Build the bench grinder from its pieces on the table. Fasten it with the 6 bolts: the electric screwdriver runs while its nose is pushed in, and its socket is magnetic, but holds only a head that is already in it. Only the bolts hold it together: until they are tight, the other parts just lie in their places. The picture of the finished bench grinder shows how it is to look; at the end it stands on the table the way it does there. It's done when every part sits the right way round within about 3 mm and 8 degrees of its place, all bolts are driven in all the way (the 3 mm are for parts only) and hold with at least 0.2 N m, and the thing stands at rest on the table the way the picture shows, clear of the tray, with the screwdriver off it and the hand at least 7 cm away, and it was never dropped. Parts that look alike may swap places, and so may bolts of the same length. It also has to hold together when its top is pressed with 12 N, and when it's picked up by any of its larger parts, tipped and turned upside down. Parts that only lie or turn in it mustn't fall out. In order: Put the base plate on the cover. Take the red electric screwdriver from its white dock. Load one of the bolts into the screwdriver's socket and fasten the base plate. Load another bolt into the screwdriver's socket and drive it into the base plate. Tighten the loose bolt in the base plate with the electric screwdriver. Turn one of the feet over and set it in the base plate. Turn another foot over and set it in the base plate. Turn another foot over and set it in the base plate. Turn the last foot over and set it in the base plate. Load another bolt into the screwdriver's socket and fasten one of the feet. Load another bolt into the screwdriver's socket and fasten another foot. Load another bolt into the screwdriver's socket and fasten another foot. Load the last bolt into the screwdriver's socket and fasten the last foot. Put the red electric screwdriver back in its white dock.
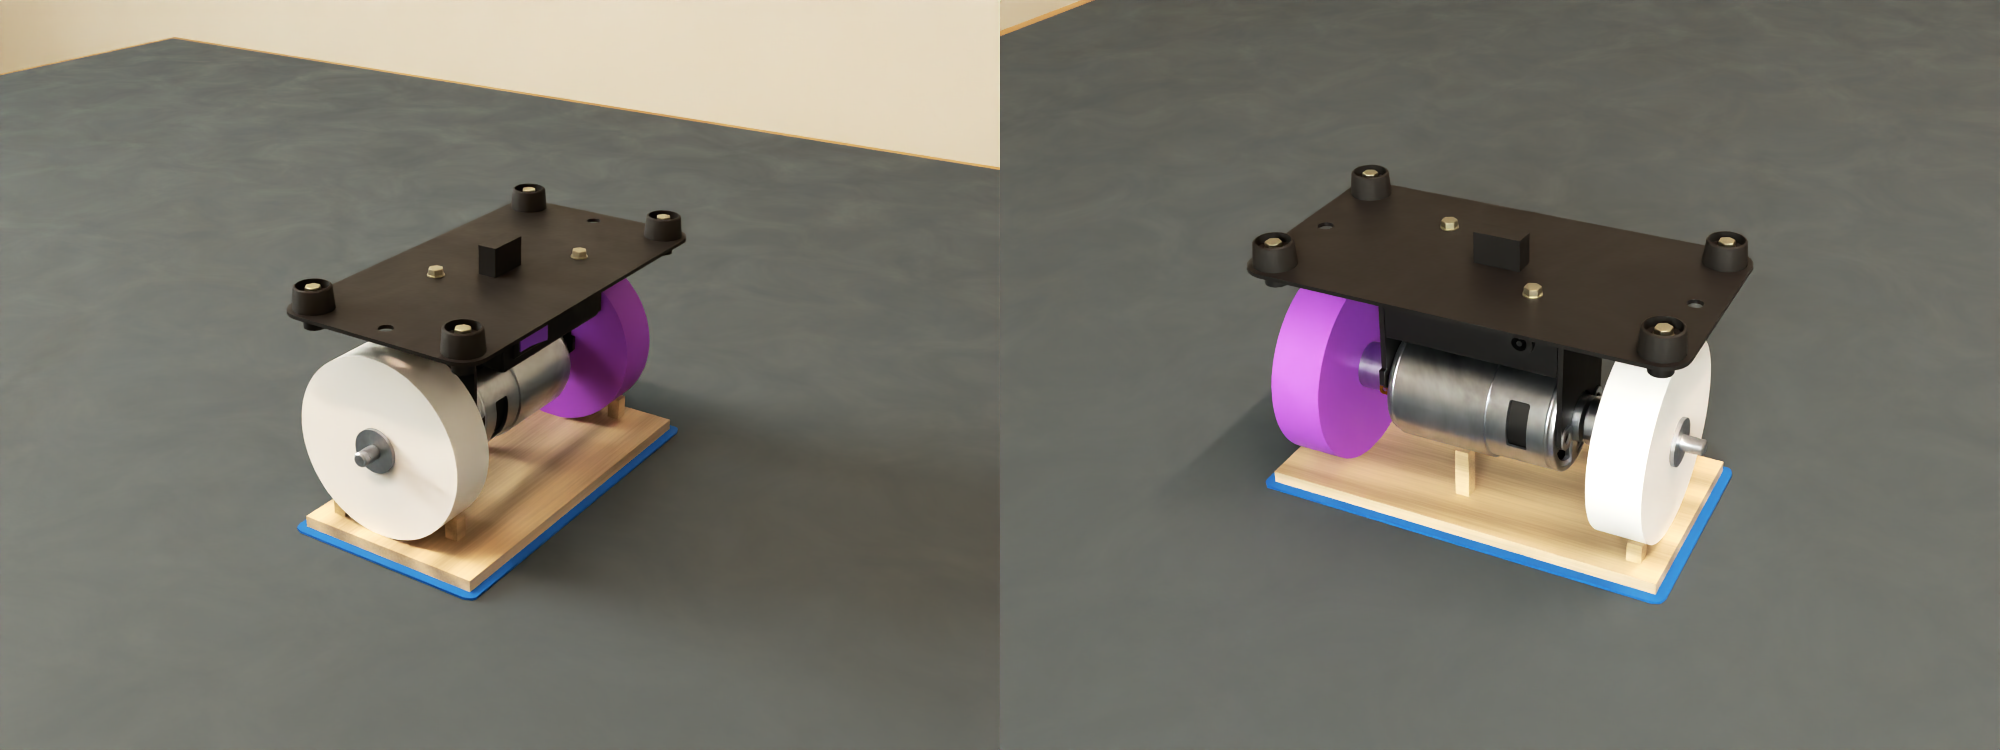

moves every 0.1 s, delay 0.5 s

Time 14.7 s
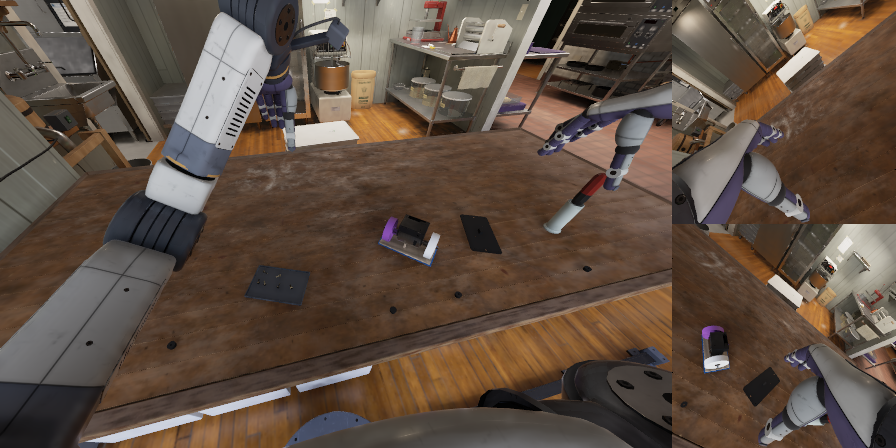C544 R605549339500600500477500597096t515488623i521606624m504606625r487607622l472604602e635529242 L474549371500600501524501403096t515512623i521394624m504394625r487393622l472396602e436558307 E487545

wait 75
R500498500 L500498500
R500493500e500493500 L500493500
R500486500e500485500 L500486500
R500479500e500478499 L500479500
R500474499e500473499 L500474500
R500470500e500469500 L500470500e500470500
R500465500e500464500 L500465500e500465500
R500463500e501462500 L500463499e499463500
R500460500e502459500 L500460500e500460500
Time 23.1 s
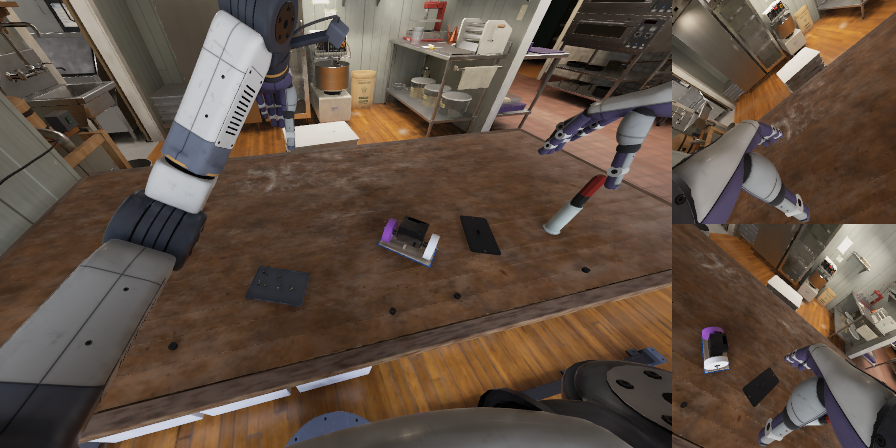C544 R605549339500600499477500597096t515488623i521606624m504606625r487607622l472604602e635528242 L474549371500600501524501403096t515512623i521394624m504394625r487393622l472396602e436557307 E487545

R500460500e503458500 L500460500e500460499
R500461500e505459500 L500461500e500461499
R500463500e507460500 L500463500
R500467500e508463500 L500466500e500466499
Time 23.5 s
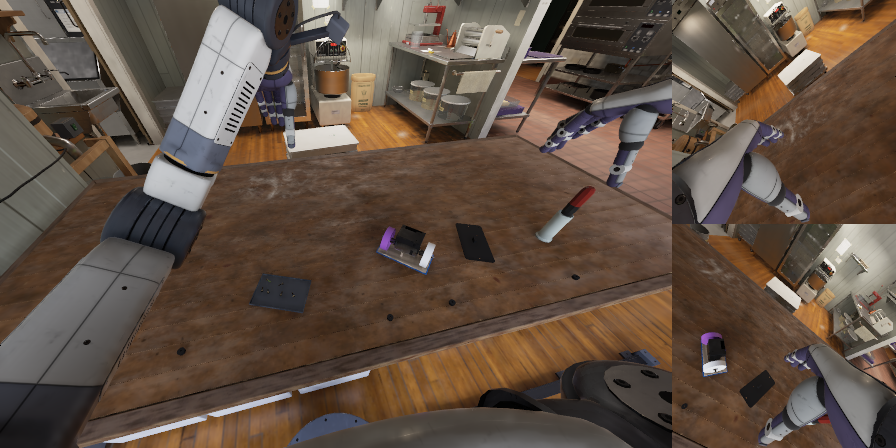C544 R605547339500600499477500597096t515488623i521606624m504606625r487607622l472604602e634525242 L474546371499600501524501403096t515512623i521394624m504394625r487393622l472396602e436554307 E487545

R500470500e510466500 L500470500
R500476500e511471500 L500475500
R500482500e511477500 L500482500
R500489500e511483500 L500489500
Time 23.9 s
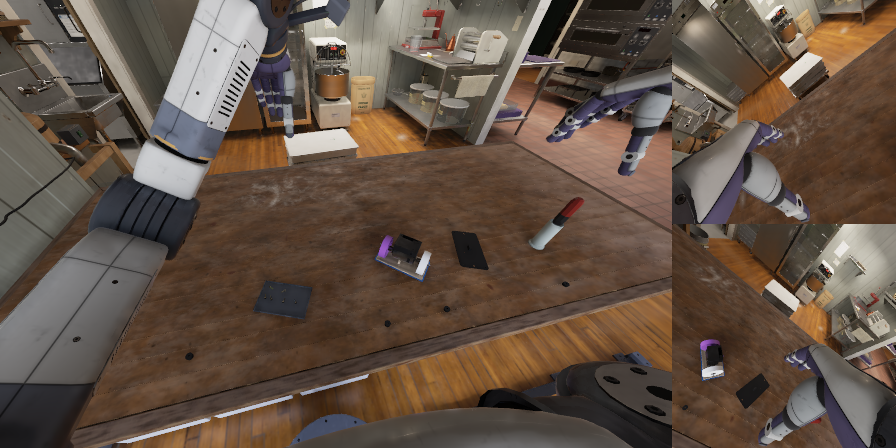C544 R605542339500600499477501597096t515488623i521606624m504606625r487607622l472604602e633522242 L474542371500600501524501403096t515512623i521394624m504394625r487393622l472396602e436551307 E487545

R500495500e510490500
Le502500499
Re505498501
hold
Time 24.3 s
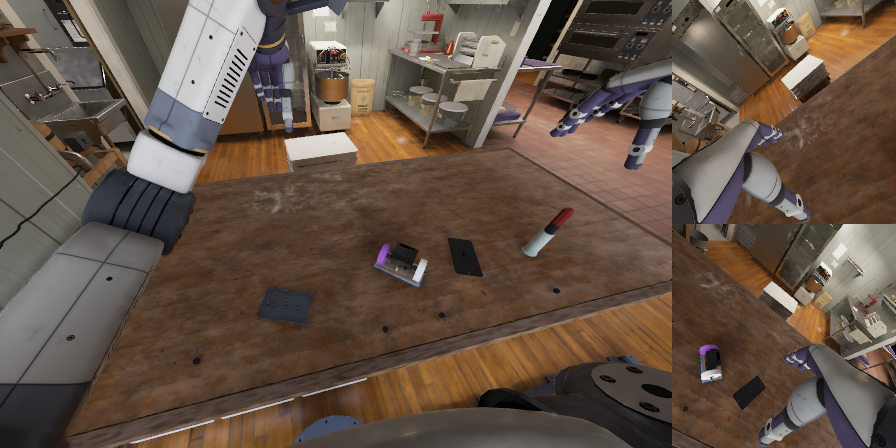C544 R605540339500600499477500597096t515488623i521606624m504606625r487607622l472604602e632520242 L474540371500600501524501403096t515512623i521394624m504394625r487393622l472396602e436548307 E487545

hold
L500499501
hold
hold
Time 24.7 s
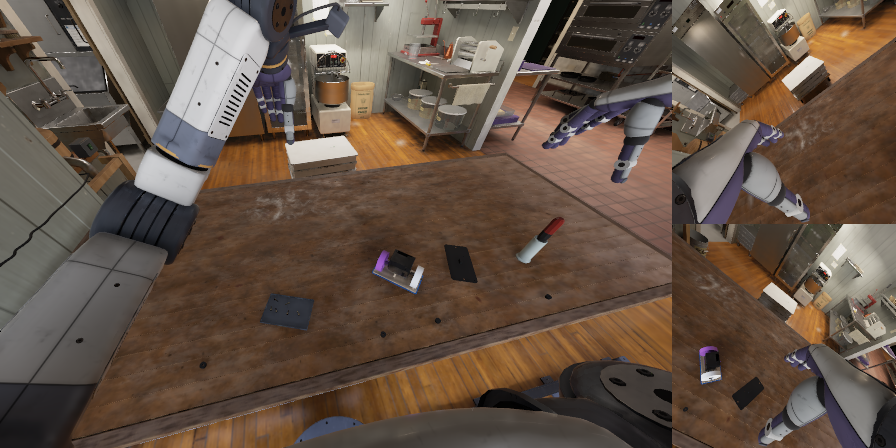C544 R605547339500600500477500597096t515488623i521606624m504606625r487607622l472604602e634526242 L474547371499600501524501403096t515512623i521394624m504394625r487393622l472396602e435555307 E487545

hold
hold
hold
hold
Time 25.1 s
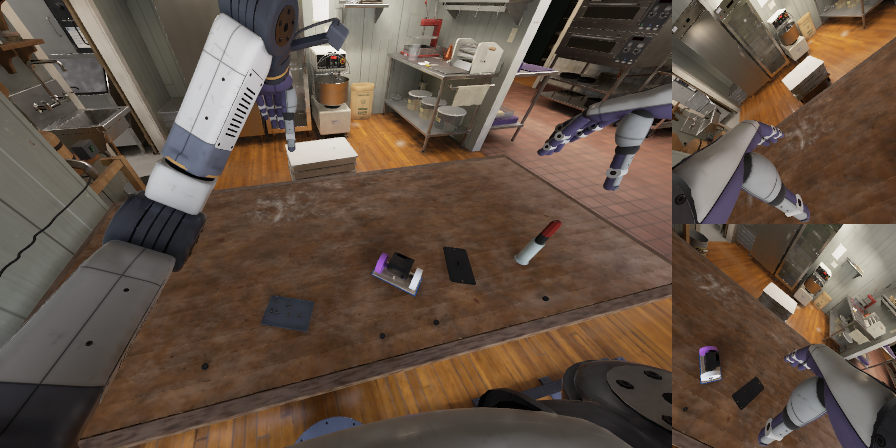C544 R605549339500600500477500597096t515488623i521606624m504606625r487607622l472604602e635529242 L474549371500600501524501403096t515512623i521394624m504394625r487393622l472396602e436558307 E487545

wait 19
B500498500
B500493500
B500485500
B500476500
B499467500
B499460500
B500453499
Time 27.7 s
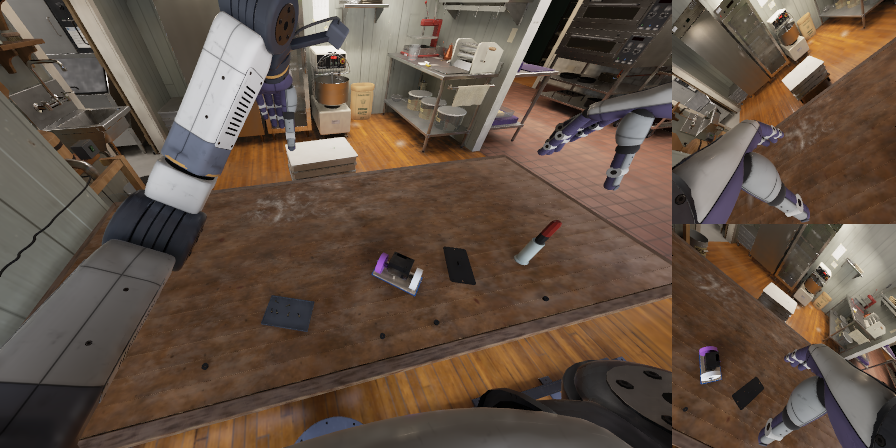C544 R605549339500600500477500597096t515488623i521606624m504606625r487607622l472604602e635529242 L474549371500600501524501403096t515512623i521394624m504394625r487393622l472396602e437558307 E487545

B500447499
B499442500
B499436500
B500432500
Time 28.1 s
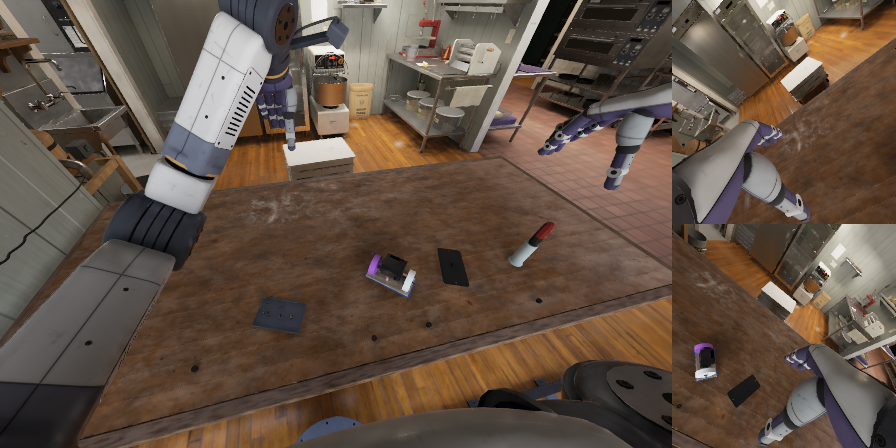C544 R605549339500600500477500597096t515488623i521606624m504606625r487607622l472604602e635529242 L474549371500600501524501403096t515512623i521394624m504394625r487393622l472396602e436558307 E487545

B500429499
B499426499
B499425499
B500425500
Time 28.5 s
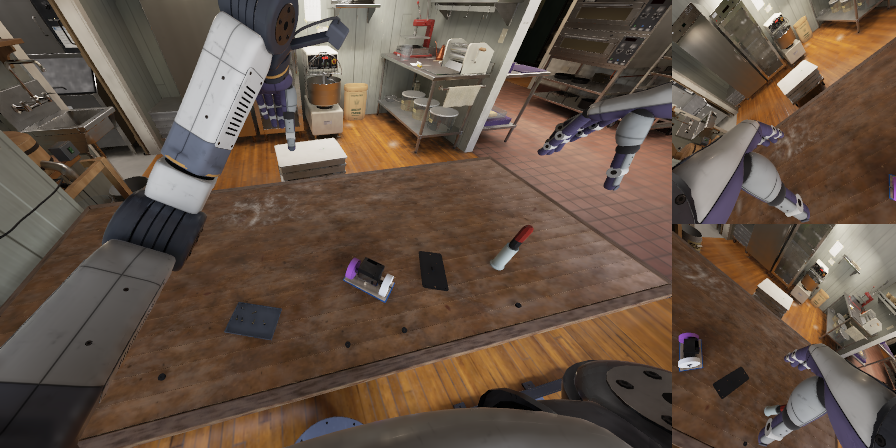C544 R605549339500600500477500597096t515488623i521606624m504606625r487607622l472604602e639529243 L474549371500600501524501403096t515512623i521394624m504394625r487393622l472396602e440558308 E487545

B500424500
B499426500
B499429499
B500432499
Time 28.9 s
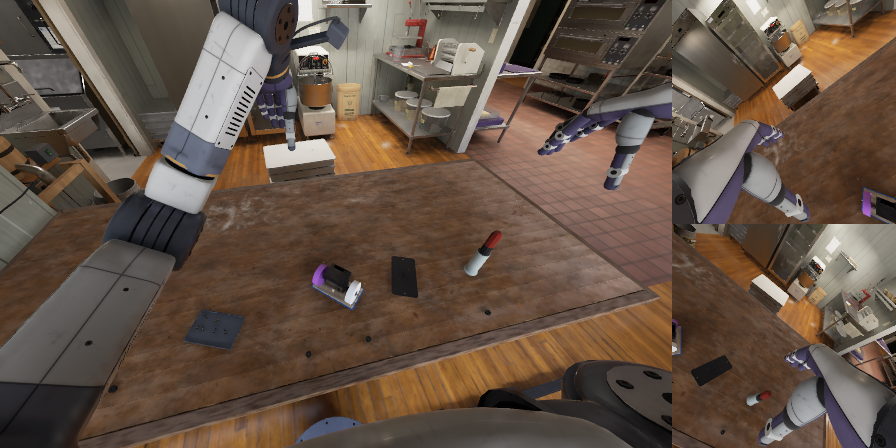C545 R605549339500600499477500597096t515488623i521606624m504606625r487607622l472604602e638529243 L474549371500600501524501403096t515512623i521394624m504394625r487393622l472396602e439558308 E487545

B500436500
B499441500
B499446500
B500453499
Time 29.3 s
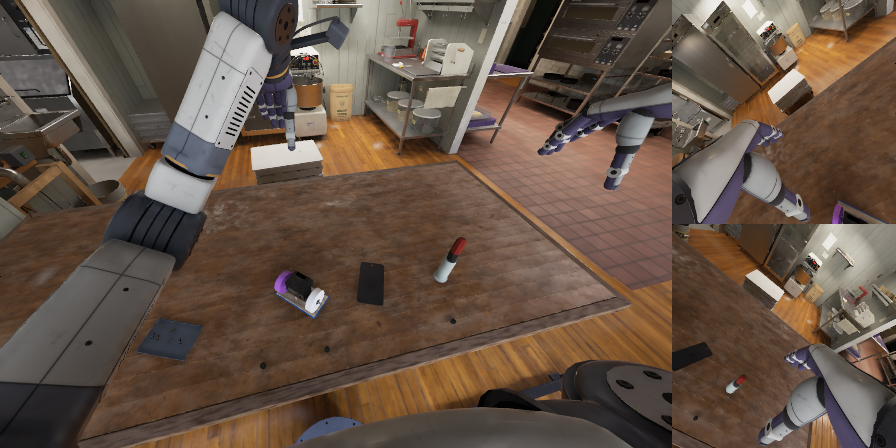C545 R605549339500600499477500597096t515488623i521606624m504606625r487607622l472604602e638529243 L474549371499600501524501403096t515512623i521394624m504394625r487393622l472396602e439558308 E487545

B500460500
B500468500
B500476500
B500484500
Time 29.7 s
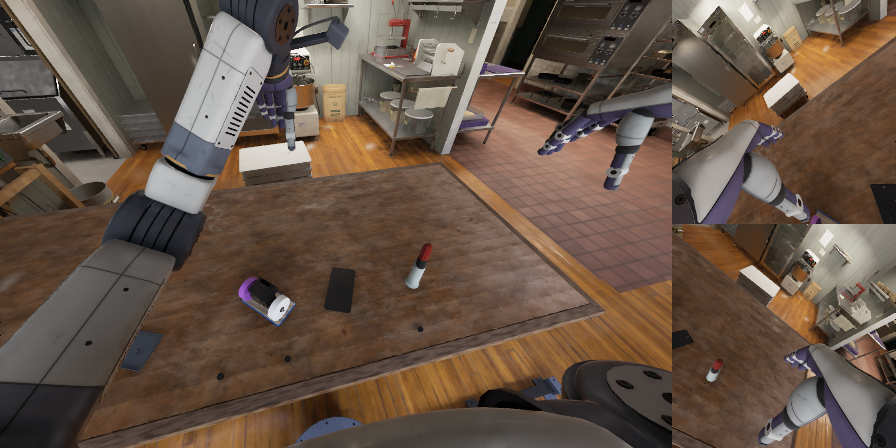C545 R605549339500600499477500597096t515488623i521606624m504606625r487607622l472604602e634529242 L474549371499600501524501403096t515512623i521394624m504394625r487393622l472396602e435558307 E487545

hold
hold
hold
hold
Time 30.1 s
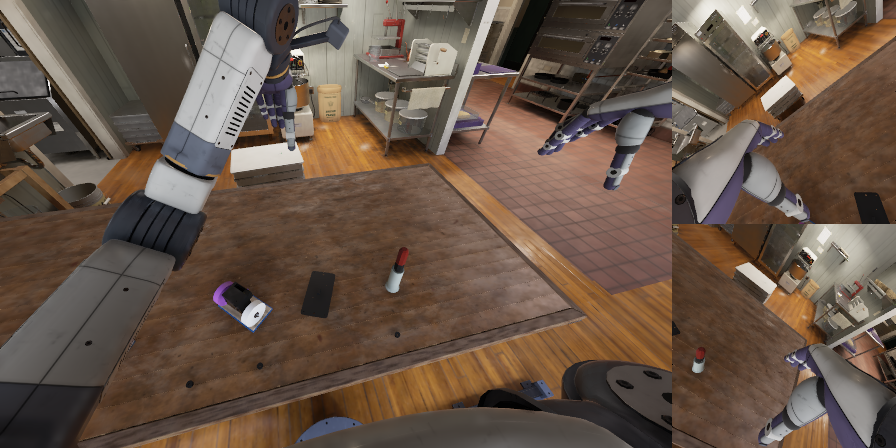C544 R605549339499600499477500597096t515488623i521606624m504606625r487607622l472604602e635529242 L474549371499600501524501403096t515512623i521394624m504394625r487393622l472396602e436558307 E487545

hold
hold
hold
hold
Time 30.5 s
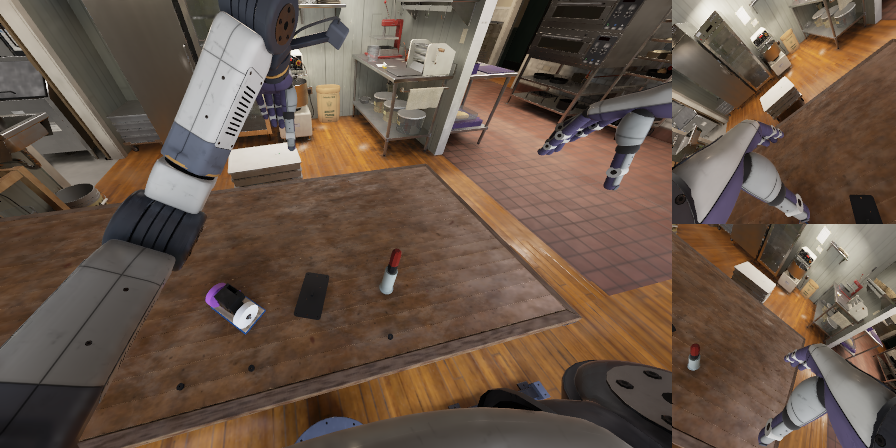C544 R605549339499600500477500597096t515488623i521606624m504606625r487607622l472604602e634529242 L474549371499600501524501403096t515512623i521394624m504394625r487393622l472396602e435558307 E487545

hold
hold
hold
hold
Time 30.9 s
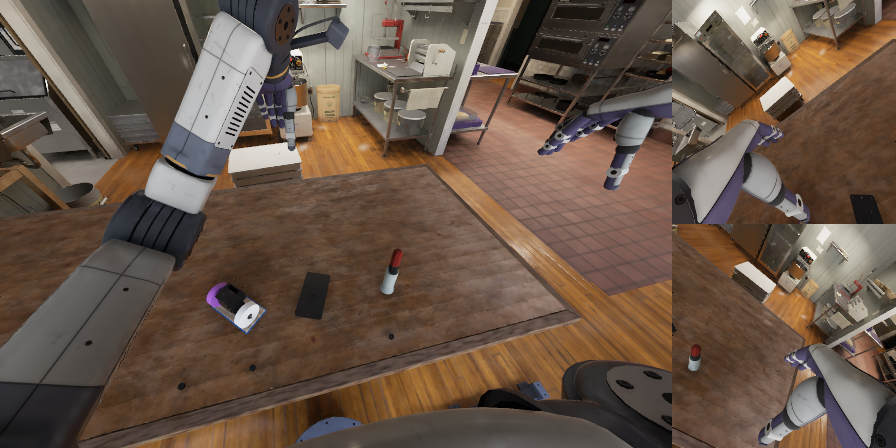C544 R605549339500600500477500597096t515488623i521606624m504606625r487607622l472604602e634529242 L474549371500600501524501403096t515512623i521394624m504394625r487393622l472396602e435558307 E487545

E506503
E525514
E547526
E557531
